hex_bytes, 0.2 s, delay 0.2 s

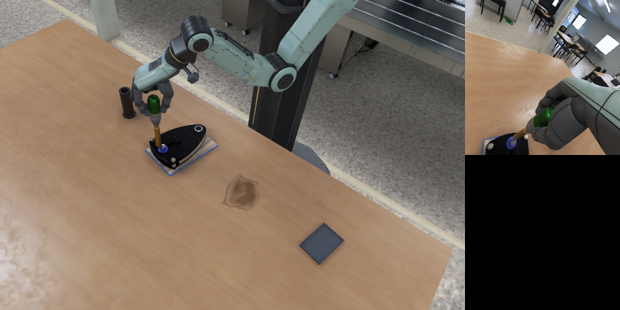R -170 765 788, 0 100 0, -100 0 -9, 25, tips 19 33 149, 31 77 150, 8 78 149, -14 52 68. Base. Camera 998, 6 77 63, 100 -7 0

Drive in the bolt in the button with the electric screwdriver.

7F07C37FC800800800E91800800800800800800800800800800800800800800800
